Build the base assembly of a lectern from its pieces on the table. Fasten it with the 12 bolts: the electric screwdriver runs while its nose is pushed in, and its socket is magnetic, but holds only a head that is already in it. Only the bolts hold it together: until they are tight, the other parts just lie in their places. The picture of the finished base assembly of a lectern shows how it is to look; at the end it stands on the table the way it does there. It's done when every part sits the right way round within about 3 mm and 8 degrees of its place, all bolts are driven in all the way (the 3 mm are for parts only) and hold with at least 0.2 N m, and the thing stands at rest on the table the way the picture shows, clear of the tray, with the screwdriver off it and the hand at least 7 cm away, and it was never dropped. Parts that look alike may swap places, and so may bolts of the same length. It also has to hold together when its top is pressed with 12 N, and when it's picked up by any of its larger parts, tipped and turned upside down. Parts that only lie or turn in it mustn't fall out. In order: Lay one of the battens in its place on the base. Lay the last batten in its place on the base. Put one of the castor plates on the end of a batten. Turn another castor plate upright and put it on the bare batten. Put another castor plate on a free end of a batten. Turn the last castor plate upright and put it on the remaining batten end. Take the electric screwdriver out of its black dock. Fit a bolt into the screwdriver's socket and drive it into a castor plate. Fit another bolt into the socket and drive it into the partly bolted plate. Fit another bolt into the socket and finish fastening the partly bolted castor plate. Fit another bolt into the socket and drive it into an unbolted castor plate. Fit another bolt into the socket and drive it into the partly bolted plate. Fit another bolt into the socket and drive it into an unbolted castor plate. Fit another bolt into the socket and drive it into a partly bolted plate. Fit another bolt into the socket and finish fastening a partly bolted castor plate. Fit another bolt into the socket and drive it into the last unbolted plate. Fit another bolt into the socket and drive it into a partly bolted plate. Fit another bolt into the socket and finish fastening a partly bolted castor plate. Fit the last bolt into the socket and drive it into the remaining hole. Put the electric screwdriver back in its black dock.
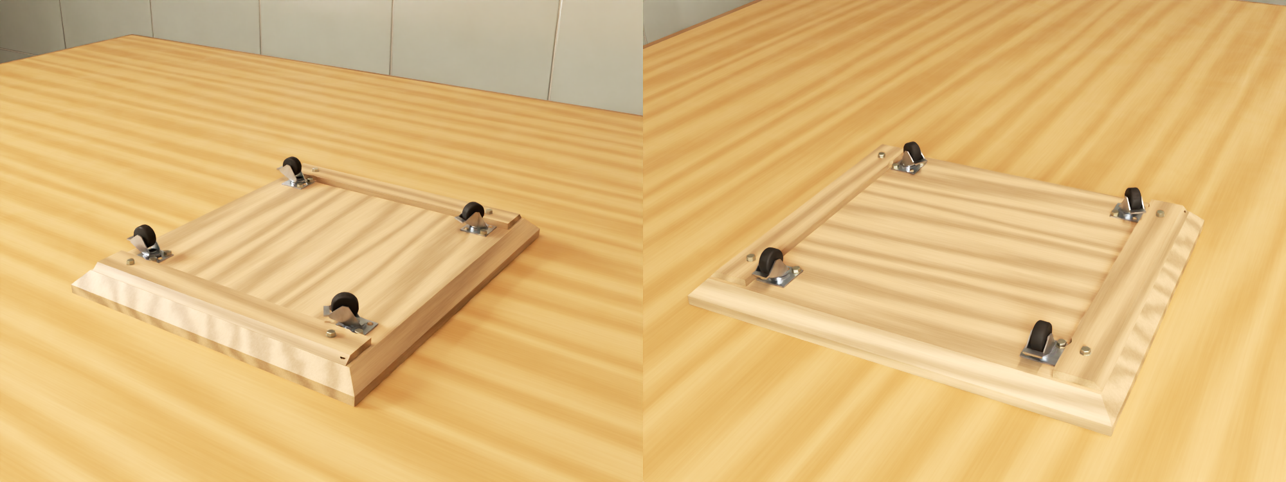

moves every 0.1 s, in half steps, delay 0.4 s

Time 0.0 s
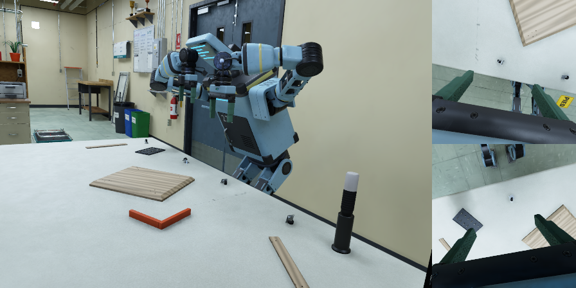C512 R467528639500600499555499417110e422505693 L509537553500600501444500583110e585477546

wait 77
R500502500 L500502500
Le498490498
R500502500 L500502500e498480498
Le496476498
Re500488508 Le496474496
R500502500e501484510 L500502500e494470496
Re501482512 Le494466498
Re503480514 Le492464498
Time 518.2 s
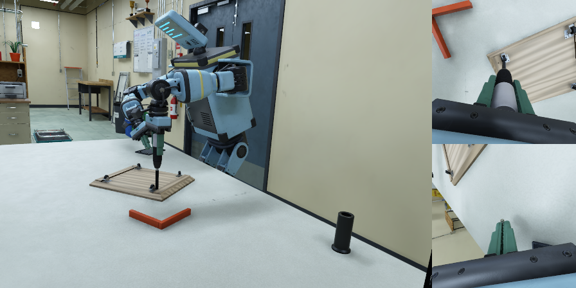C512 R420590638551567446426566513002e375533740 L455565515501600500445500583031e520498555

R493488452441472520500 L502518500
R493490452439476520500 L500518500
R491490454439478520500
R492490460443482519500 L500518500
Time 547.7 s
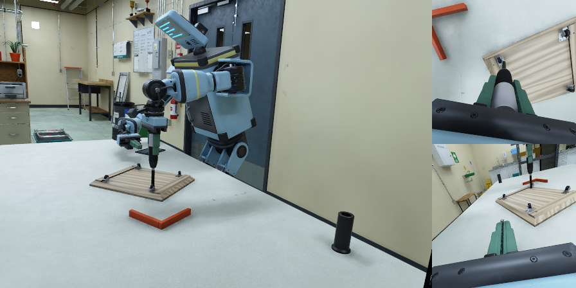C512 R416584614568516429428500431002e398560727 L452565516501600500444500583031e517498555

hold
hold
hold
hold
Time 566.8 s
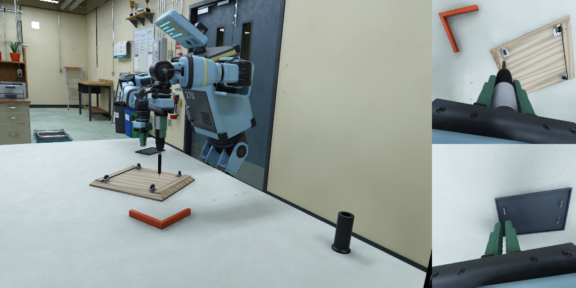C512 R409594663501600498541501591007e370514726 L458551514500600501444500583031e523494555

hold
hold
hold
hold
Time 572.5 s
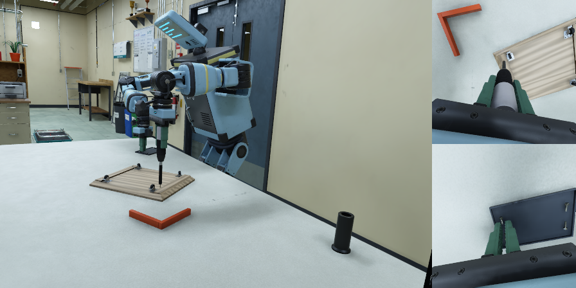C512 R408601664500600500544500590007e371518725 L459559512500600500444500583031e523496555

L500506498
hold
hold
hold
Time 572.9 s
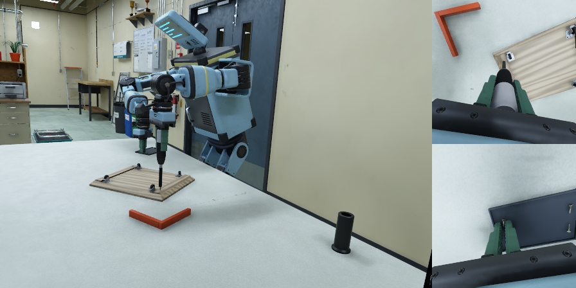C512 R408602664500600499544500590008e371518725 L459560512500600500444500583031e522496555

hold
hold
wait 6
R500506500500502500493
L500502498
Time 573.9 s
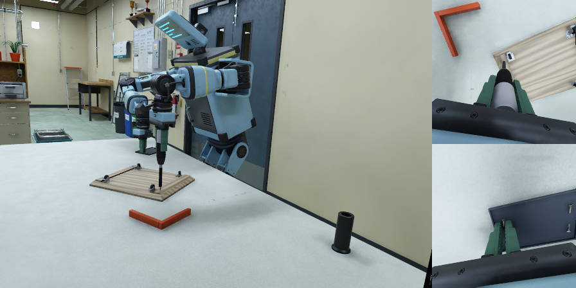C512 R408602664500600500544500590008e371519725 L459561512500600501444500583031e522496555

L500500498
L502500496
hold
L502502498
hold
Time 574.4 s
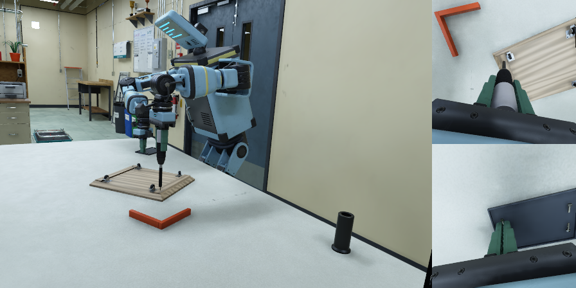C512 R408602664500600500545500589002e371519725 L459560512500600501444500583031e522496555

L498498502
L496498504500500498500
L496498502
R498506500 L498498500
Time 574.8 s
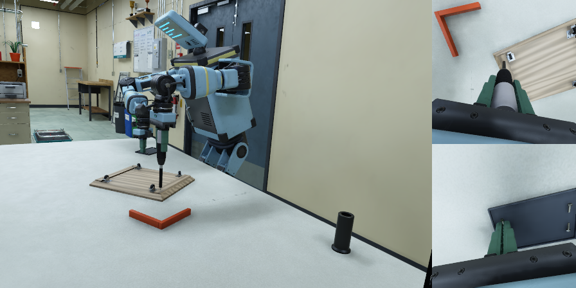C512 R408602664500600500545500589002e371519725 L459561512500600501444500583031e523497555

L500500498
L502502498
hold
L500500500
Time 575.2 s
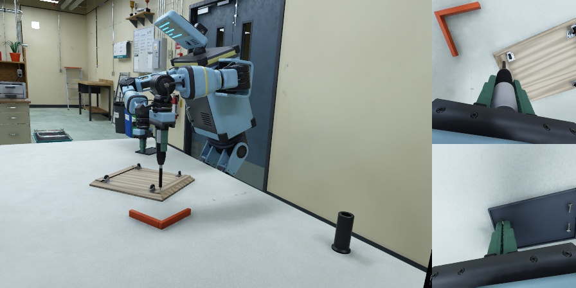C512 R408602664500600500545500589002e371519725 L459561512501600500444500583031e522496555

hold
hold
hold
hold
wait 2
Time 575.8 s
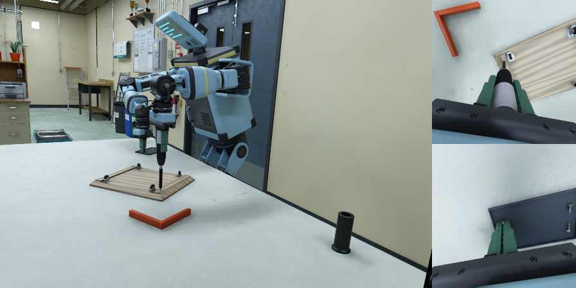C512 R408602664500600500545500589002e371519725 L459561512501600501444500583031e522497555

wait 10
R498504500 L500502500
R498496500 L500506498
R500488498498496498500 L500510498
R502478496496490496500 L500512500
R501474488492480494500 L500514500
R503476478486466493500 L502518500
R506484470481456489500e495486512 L502518500
R506490464475446487500 L502516500
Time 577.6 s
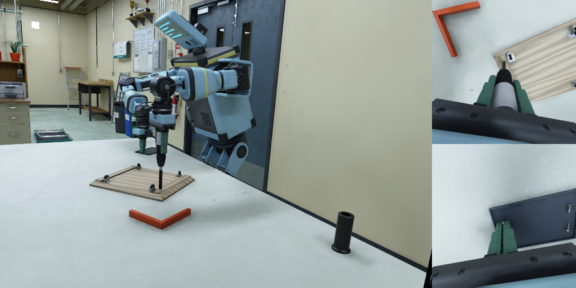C512 R408600664501600499543501590002e370517726 L459562512501600501444500583031e522497555

R506492460471442488500
R506494460467440490500
R507492457463440492500e499504514
R508490459462442494500 L502518498
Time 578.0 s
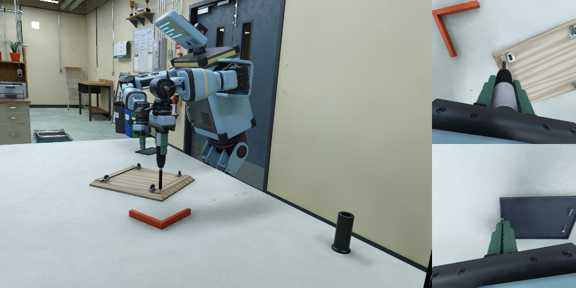C512 R409596659509599488517510598002e369515729 L459563512501600500444500583031e522497555

R508490459462444498500
R508492459460446500500
R508492459456448503500 L500518500
R506492460452448505500 L502518500
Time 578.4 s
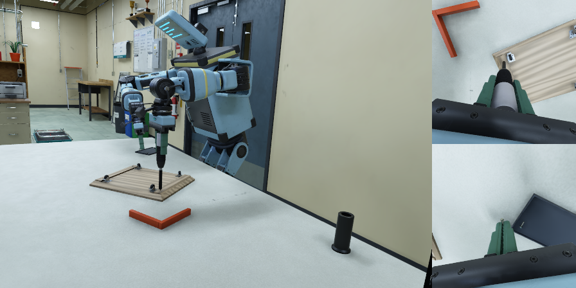C512 R411594650525592472474535590002e369516732 L459563512501600500444500583031e522498555

R506490460450450507500
R506490460450454509500
R504490460449456511500
R504490460445458513500
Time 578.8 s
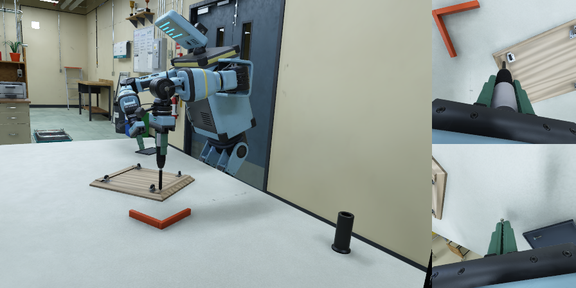C512 R412592642539581457443558558002e370522734 L459564512501600501444500583031e521498555

R506490460443462515500
R506490462443464517500 L502518500
R506488462441468518500
R504488464441470520500
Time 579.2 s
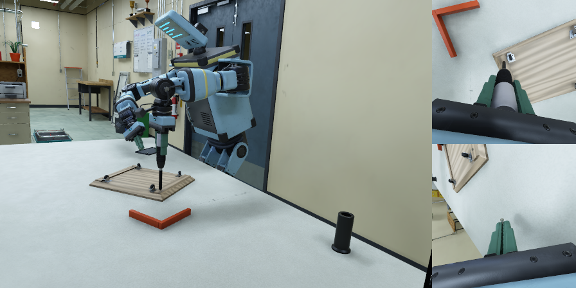C512 R413590633552566445426567511002e374533736 L459564512501600500444500583031e522498555

R504490464439474522500
R504490462437478522500 L502518500
R506490464441480520500
R504490468449484519500 L502518500
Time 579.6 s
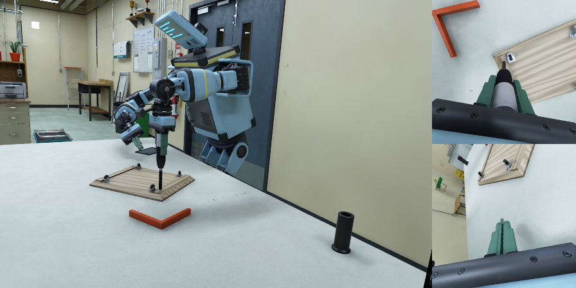C512 R415588625561546435422552464002e383546735 L459564512501600500444500583031e522498555

R503492476459490516500
R501494482471494510500 L502518500
R501498488484496505500
L502518500
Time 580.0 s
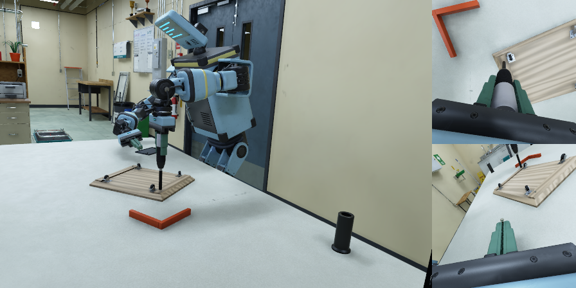C512 R416585617567525430425517436002e393557730 L459564512501600500444500583031e522498555

hold
L502518498
hold
L502520500
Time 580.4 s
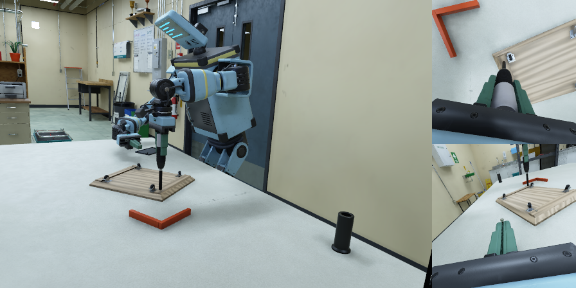C512 R416584614568516429428500431002e396559727 L459564512501600500444500583031e522498555

hold
hold
hold
hold
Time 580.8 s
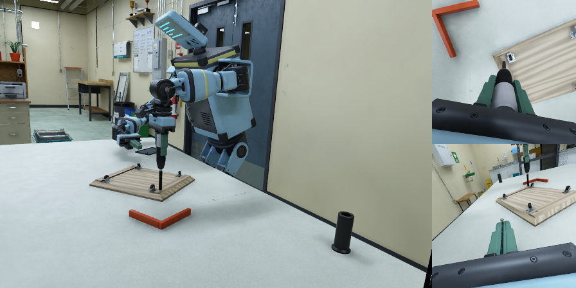C512 R416584614568516429428500431002e396559727 L459564512501600501444500583031e521498555

hold
hold
hold
hold
